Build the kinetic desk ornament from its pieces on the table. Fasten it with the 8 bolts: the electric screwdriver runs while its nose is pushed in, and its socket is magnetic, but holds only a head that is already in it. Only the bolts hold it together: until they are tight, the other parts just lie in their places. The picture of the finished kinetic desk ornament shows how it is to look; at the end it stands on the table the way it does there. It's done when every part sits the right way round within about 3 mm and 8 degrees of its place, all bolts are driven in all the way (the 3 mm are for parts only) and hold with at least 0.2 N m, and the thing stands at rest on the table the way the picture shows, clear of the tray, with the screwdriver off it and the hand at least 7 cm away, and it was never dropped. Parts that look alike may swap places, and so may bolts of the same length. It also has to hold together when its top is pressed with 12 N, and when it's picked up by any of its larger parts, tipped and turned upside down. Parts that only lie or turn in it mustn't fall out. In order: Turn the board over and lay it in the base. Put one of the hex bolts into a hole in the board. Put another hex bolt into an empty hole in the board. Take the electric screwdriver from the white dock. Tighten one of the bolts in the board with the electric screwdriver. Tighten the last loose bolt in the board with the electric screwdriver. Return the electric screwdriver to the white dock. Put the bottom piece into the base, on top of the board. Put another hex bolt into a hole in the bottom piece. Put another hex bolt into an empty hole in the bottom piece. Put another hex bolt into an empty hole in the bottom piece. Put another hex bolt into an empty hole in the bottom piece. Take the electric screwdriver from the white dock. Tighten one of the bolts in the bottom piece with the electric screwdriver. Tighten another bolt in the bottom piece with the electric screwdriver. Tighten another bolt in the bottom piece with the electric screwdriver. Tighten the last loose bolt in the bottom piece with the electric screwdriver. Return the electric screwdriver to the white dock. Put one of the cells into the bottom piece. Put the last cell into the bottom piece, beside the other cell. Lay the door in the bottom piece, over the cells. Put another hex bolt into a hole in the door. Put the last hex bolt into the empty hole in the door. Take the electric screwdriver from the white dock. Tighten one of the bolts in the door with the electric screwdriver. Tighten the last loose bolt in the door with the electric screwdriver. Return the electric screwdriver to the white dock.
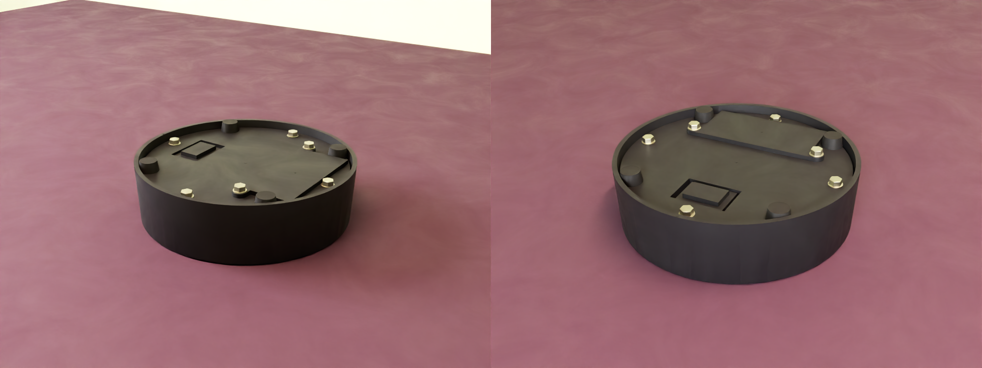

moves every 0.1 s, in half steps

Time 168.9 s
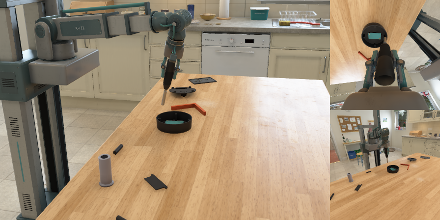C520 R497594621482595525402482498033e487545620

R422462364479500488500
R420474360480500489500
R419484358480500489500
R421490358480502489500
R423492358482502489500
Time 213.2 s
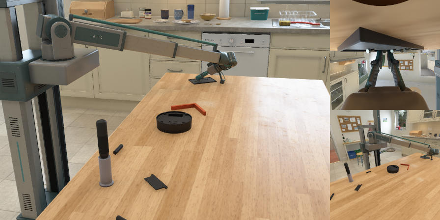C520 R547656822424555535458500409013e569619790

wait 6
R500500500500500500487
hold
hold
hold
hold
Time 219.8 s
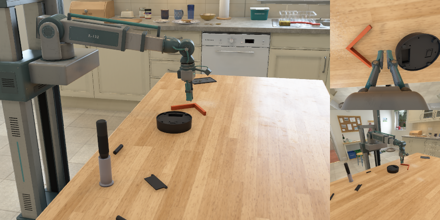C520 R522636667508600496470499405008e494576673

R475506350485496472500
R475516364485498474500
R480530392488498480500
R486542423491498485500
R494542456
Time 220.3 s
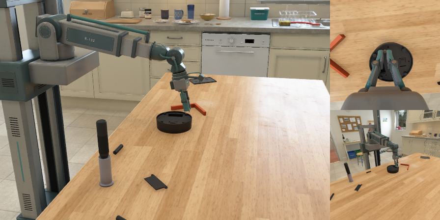C520 R518641645522597489471496404008e482580657

R498536478497500496500
R500528490
R499522496
hold
hold
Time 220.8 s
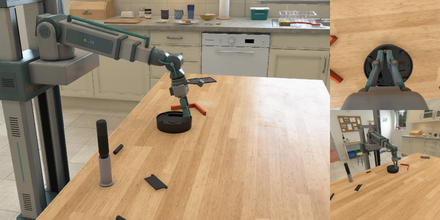C520 R517645643523597488471495404008e481585655

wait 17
R500502500
R502504500
R502508500
R500510500
R500510500
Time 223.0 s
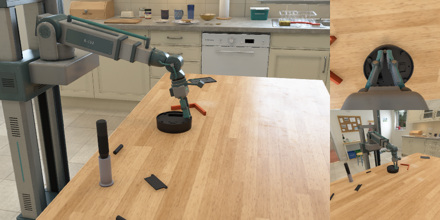C520 R518647643523597488471495404008e481586655

hold
hold
hold
hold
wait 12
R500502498
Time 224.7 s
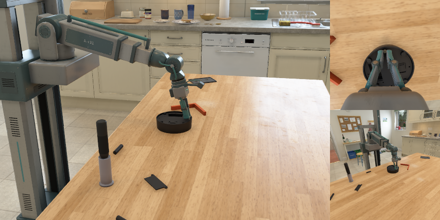C520 R517647643523597488471495404008e481586655

R500504498500500500514
R500504498500500500506
hold
hold
hold
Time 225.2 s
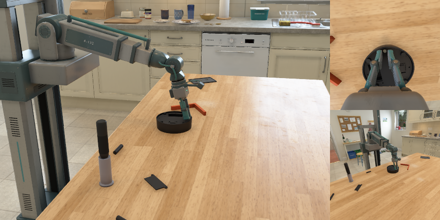C520 R517648643523597488471495404014e481587655

hold
hold
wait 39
R500498500
R500480502
R501458506
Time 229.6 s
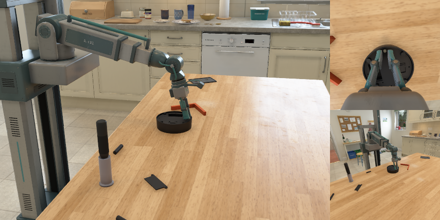C520 R517647643523597488471495404014e481586655

R505440538503502506500
R512436575508502513500
R517450613512504520500
R521468636515504526500
R521486649516504530500
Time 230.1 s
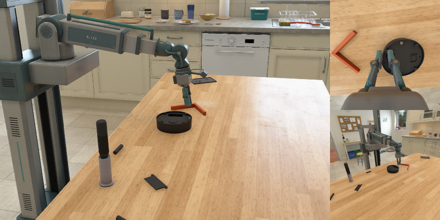C520 R520637659513599494470498405014e487577664

R520494655516504530500
R521498659516504532500
R521500661516504532500
R523502660516504532500
R525504660516504530500
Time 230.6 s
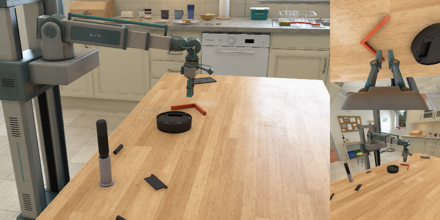C520 R524637688493600503467500406014e502577684

R525502660516504530500
R523500660516504532500
R523500660516504532500
R523500658514506532500
R523500656514506532500
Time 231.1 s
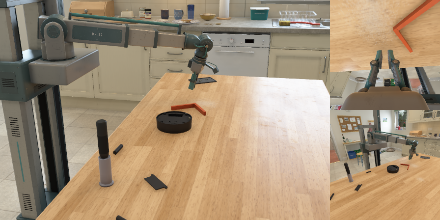C520 R529637718474596512464502407014e518579705

R522498655514504532500
R522498655516504532500
R525498656516504532500
R525498658514504532500
R525500658514504532500
